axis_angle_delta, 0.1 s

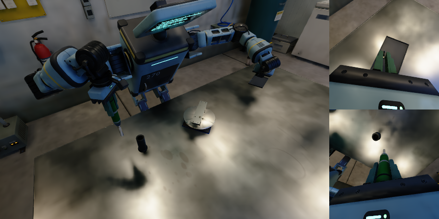R 409 -369 282, 0 0 -100, 73 -69 0, 29. L 372 640 63, -48 50 -72, 82 54 -17, 8. Base. Camera 894 -411 674, -65 35 -68, 52 85 -5

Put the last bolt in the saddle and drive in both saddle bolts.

right position: 0.0 0.0 0.1; gripper: 0.0
left position: 0.5 -4.6 1.2; rotation: -0.50 0.32 -0.80 18.0; gripper: 0.0
